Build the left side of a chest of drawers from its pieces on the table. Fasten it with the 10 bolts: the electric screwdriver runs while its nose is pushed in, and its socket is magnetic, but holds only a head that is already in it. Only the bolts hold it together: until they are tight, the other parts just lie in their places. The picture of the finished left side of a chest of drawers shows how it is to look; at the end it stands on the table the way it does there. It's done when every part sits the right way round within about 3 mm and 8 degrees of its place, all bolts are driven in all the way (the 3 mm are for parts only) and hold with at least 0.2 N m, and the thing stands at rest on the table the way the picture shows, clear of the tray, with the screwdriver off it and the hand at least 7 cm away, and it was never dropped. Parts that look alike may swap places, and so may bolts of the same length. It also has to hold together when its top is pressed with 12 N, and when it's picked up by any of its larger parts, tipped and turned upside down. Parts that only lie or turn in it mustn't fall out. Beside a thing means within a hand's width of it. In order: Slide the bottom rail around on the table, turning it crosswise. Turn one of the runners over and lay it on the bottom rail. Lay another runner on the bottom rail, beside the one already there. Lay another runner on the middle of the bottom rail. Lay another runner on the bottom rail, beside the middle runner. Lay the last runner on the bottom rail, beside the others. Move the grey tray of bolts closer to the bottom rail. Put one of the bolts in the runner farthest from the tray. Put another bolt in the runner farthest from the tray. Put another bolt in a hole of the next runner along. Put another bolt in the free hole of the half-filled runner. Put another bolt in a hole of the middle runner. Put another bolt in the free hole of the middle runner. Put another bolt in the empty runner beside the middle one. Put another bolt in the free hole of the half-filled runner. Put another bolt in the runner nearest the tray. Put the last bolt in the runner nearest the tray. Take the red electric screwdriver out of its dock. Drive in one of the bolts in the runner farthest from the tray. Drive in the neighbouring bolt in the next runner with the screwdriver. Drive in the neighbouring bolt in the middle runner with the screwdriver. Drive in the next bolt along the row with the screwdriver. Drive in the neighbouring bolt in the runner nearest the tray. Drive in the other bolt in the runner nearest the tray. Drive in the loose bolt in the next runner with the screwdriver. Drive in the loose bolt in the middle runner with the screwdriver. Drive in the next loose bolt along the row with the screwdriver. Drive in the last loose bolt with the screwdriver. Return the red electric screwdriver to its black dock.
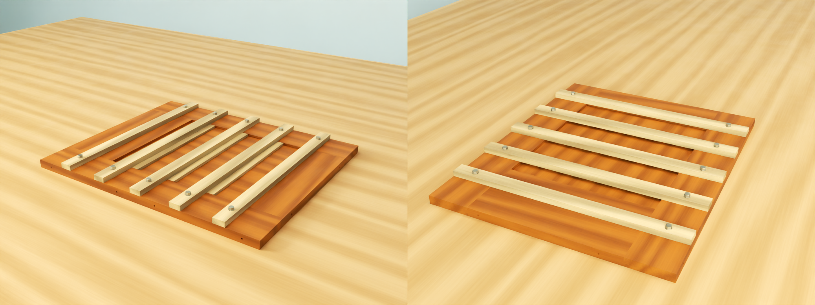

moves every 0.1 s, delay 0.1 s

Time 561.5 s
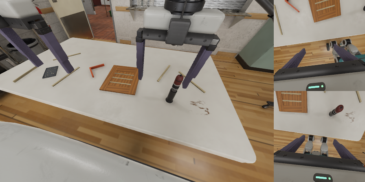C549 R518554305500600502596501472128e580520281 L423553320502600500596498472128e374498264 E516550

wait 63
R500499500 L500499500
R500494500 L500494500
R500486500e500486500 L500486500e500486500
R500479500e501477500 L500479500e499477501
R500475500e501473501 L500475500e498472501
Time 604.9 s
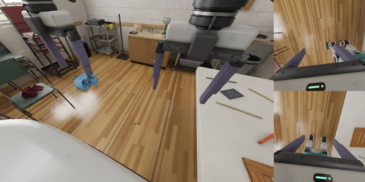C544 R529554300500600502591501458128e587520267 L437552330502600500591498458128e381499282 E525545

hold
hold
hold
hold
hold
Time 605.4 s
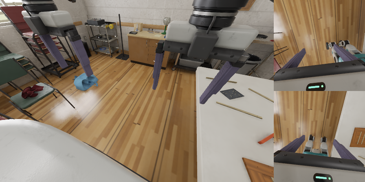C545 R528554300500600502591501458128e587520267 L437552330502600500591498458128e381499281 E525545

E498500
E483500
E455501
E421501
E392502
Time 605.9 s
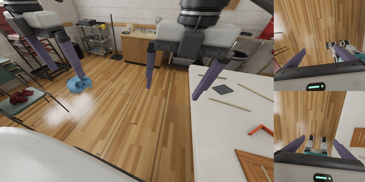C545 R517554304499600501596501473128e580520281 L423552319502600500596498472128e375499263 E516545

E373502
E368503
E378502
E403502
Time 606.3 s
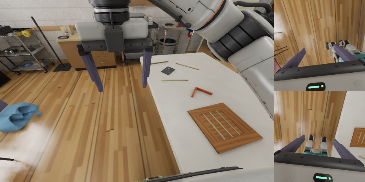C545 R477554304499600501596501527128e542520317 L388552268502600501596498527128e377499195 E484546

E438501
hold
hold
hold
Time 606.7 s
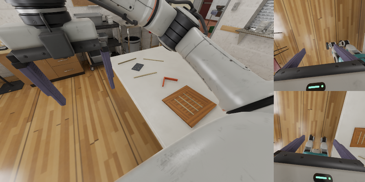C545 R462554299499600501589501546128e524520325 L383552244501600501589498546128e387498171 E472546

hold
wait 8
R503501501500502500500
R508504503500505500500e513494503
R516508507500510500500e525489506
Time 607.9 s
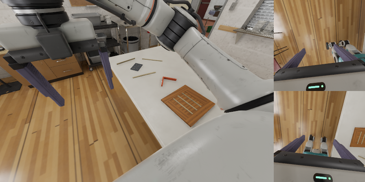C545 R462554299499600501589501546128e523520325 L383552244501600501588498547128e388498170 E472546

R526513512500517500500e538488508
R534517515500522500500e547487508
R537519515499524500500e550485504
R538519515499524500500
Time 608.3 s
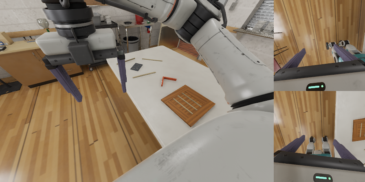C545 R472560303499600502597501524128e539515328 L383552244501600501588498547128e388498170 E472546

R539519516500525500500e546505503
R540521517500526499500
R540521517500526499500
R540521517499526499500
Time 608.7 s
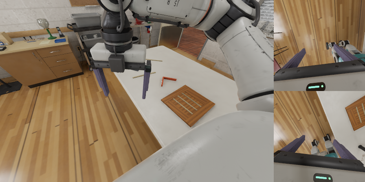C545 R489569310499600502599502486128e560516329 L383552244501600502588498547128e387499170 E472546

R540521517500526500500
R539520516500526500500e544512489
R538519516500525499500
R537518516500524499500
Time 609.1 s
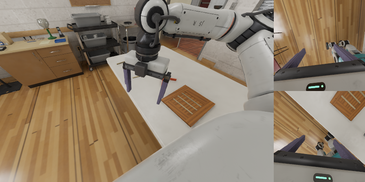C545 R506578316499600501585502448128e580523326 L383552244501600502588498547128e387499170 E472546

R538519516500525499500
R540520516500526499500
R541521516500526500500
R540521516500526500500
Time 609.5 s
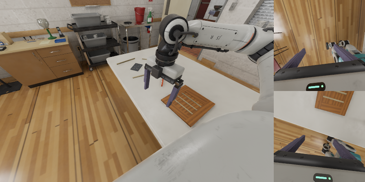C545 R525588324500600501555501417128e601532316 L383552244501600502588498547128e387499170 E472546

R539520516500526499500
R539520516500526499500
R537520516500525499500
R537519516501524499500
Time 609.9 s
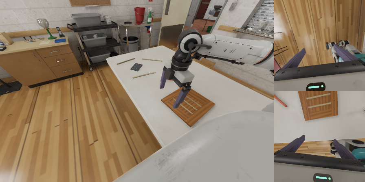C545 R540596330500600501523500403128e611537307 L383552244501600502588498547128e388499170 E472546

R538520516501525499500
R539521516500526500500
R540521518500526500500
R541521518501526499500
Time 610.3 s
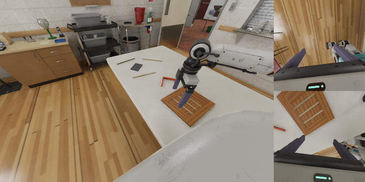C545 R556605338501600500485500401128e619540296 L383552244501600502588498547128e387499170 E472546

R540522517501526499500
R539521517500526500500
R538519517500525500500e505505490
R536518516501524500500
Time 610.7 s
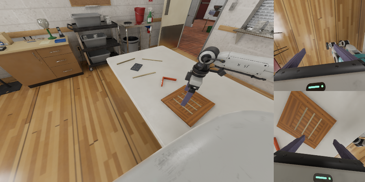C545 R573614345501600499448500415128e622541289 L383552244501600502588498547128e387499170 E472546

R535517515501523499500
R530515513501520499500
R521511509500514500500
R513506505500508500500
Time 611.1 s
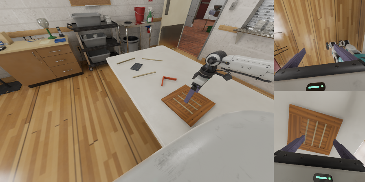C545 R589621353501600499420501440128e623541287 L383551244501600502588498547128e388498170 E472546

R505502503
R501500501501501499500
hold
hold
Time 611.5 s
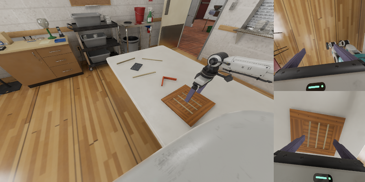C545 R591622354501600499417501444128e623541287 L383551244501600501588498547128e388498170 E472546

hold
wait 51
R500501500
R501506501
R501512503
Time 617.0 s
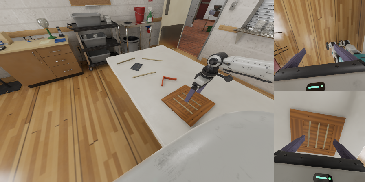C545 R591622354502600500417501444128e623541287 L383551244501600501588498547128e388498170 E472546

R500520505
R500526507
R501528507
R500527506
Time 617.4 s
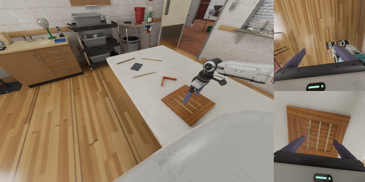C545 R591632356502600499417501444128e622541291 L383551244501600501588498547128e388498170 E472546

R500523504
R500517502
R500513501
R500509501
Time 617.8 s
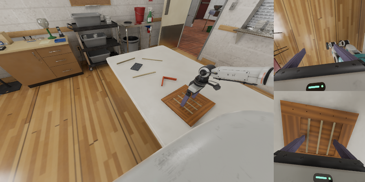C545 R591641358502600499417501444128e619542295 L383551244501600501588498547128e388498170 E472546

R500506500
R500503500
R500501500
hold
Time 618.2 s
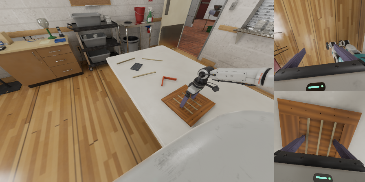C545 R591643358502600500417501444128e619543296 L383551244501600501588498547128e388498170 E472546

hold
hold
R500500500
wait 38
R500500500500500500460
R500500500500500500460
R500500500500500500460
R500500500500500500460
R500500500500500500490
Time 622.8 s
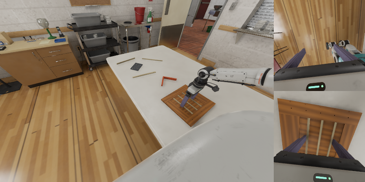C545 R592643358502600500417501444117e619543296 L383551244501600501588498547128e388498170 E472546

R500500500500500500490
R500500500500500500490
R499500499500499500500
R498500499500497500500
R496500498500493500500
R495500497500490500500
R494500496500488500500
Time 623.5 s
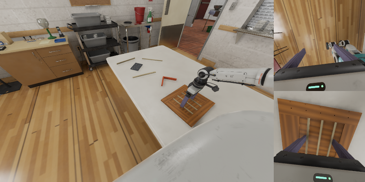C545 R591643357502600500421501439117e619543296 L383551244501600501588498547128e388498170 E472546

R492500496500485500500
R492500496500484500500
R491500496500484500500
R492500495500484500500
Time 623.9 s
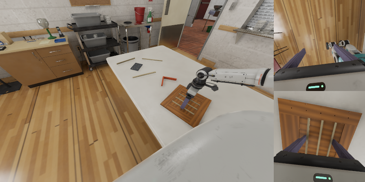C545 R588643356502600500431501427117e619543296 L383551244501600501588498547128e388498170 E472546

R492500495500484500500
R493500495500484500500
R493500495500484500500
R493499495500484500500
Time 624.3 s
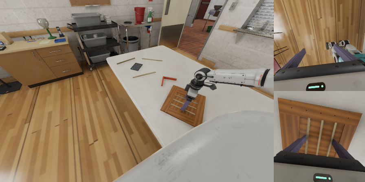C545 R585643353502600500452501413117e619543296 L383551244501600501588498547128e388498170 E472546

R493499496500485500500
R493499496500486500500
R492499496500486500500
R493500496500486500500
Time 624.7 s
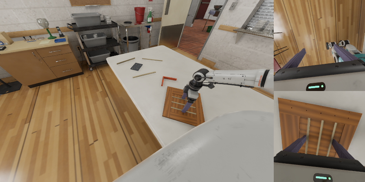C545 R582643351502600500473501404117e619543296 L383551244501600501588498547128e388498170 E472546

R493500496500485501500
R493500495500485501500
R493500495500486500500
R492500495500485500500
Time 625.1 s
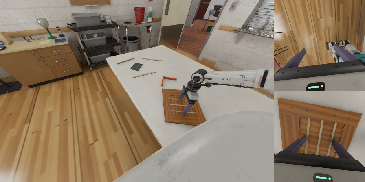C545 R579643349501600501491501400117e619543296 L383551244501600501588498547128e388498170 E472546

R492500495500485500500
R493500496500485500500
R493500496500485500500
R493500495500485500500
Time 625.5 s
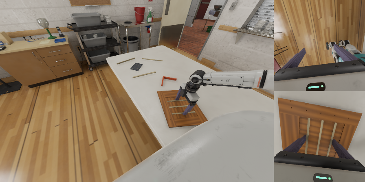C545 R576643347501600501513501401117e619543296 L383551244501600501588498547128e388498170 E472546

R493500495500486500500
R493500496500486500500
R493500496500486500500
R494500496500488500500
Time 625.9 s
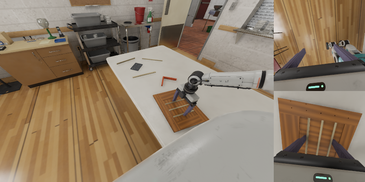C545 R573643345501600501536501407117e618543297 L383551244501600501588498547128e388498170 E472546

R495500497500491500500
R497500499500494500500
R498500499500496500500
hold
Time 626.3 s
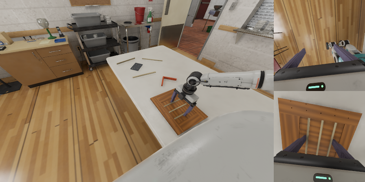C545 R571643344501600502546501411117e618543297 L383551244501600501588498547128e388498170 E472546

hold
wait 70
R500500501500499500515
hold
hold
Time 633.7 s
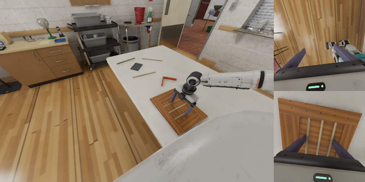C545 R571643344501600502547501412117e618543297 L383551244501600501588498547128e388498170 E472546

hold
hold
hold
R500498499
R500494499
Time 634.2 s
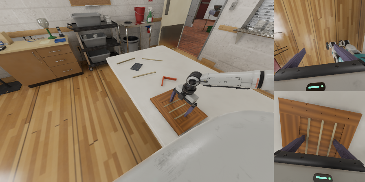C545 R571643344501600502547501412128e618543297 L383551244501600501588498547128e388498170 E472546

R502489499500500500460
R506484497500500500460
R515482493500501500460
R527484488499503500460
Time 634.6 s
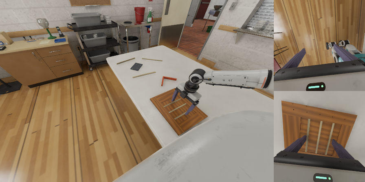C545 R573638343501600502547501412105e620542295 L383551244501600501588498547128e388498170 E472546

R535488485499504500460e516497465
R539491483500504500461
R541493481500504500500
R544493481500505500500e510495461
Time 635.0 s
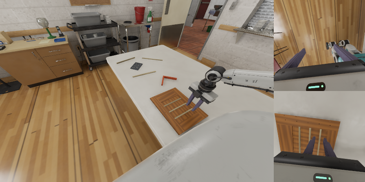C545 R589631336501600502542501409036e626538280 L383550244501600501588498547128e388497170 E472546

R544493481500505500500 Le498497499
R545494480499505500500e505497464
R545494480499504500500 Le499498500
R544493480500504500500e502500467
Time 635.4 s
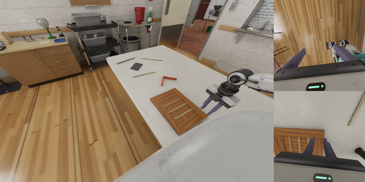C545 R608629328500600501535501406036e630535264 L383550244501600501588498547128e388497170 E472546

R545492481500505499500
R544494481500505499500
R544493481500505499500e498498477
R542493482500504500500
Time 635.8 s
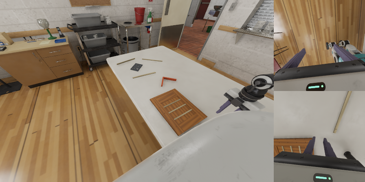C545 R627628319501600502529501404036e630537250 L383553244501600501588498547128e387499170 E472546

R542493481499504500500
R544493481499505499500e498500487
R543493481500505499500
R541492482500504500500
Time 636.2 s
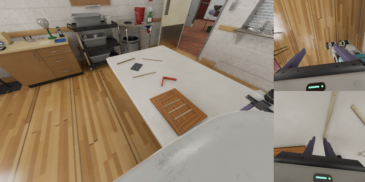C545 R646624311501600501522501403036e629536243 L383552244501600501588498547128e388498170 E472546

R534493485500503500500
R523496489500503499500
R513498494
hold
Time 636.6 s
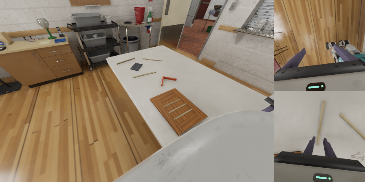C545 R659621305501600501518501402036e628535240 L383552244501600501588498547128e388498170 E472546

R501500500
hold
hold
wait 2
B492500501
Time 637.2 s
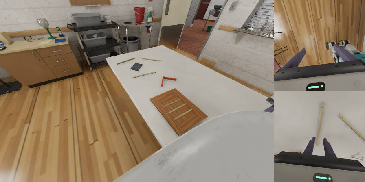C545 R659621305501600501518501402036e628535240 L383552244501600501588498547128e388498170 E472546

R499500501 L500500499 B477500502
R499500501 L501499496 B462500504
R500500500 L501498494 B456500505
R499500502500499501500 L500499496500499500500 B459500505
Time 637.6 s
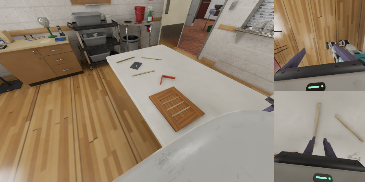C546 R659621305502600501518501402036e629535240 L383552243502600501588498547128e388498169 E472546

R499500502 L499501500 B471500503
R500500500500500500500 L500501503500500500500 B487500501
R502500498 L500501505
R501500498 L499501505
